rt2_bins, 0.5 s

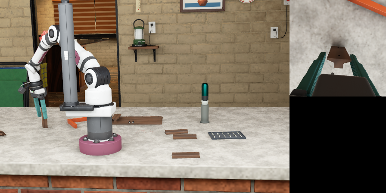R 315 361 64, 10 -9 -99, -66 -75 0, 52. Camera -1460 -347 487, 98 11 -18, 11 -99 -2

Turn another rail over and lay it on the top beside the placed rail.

0 133 123 130 177 181 134 90
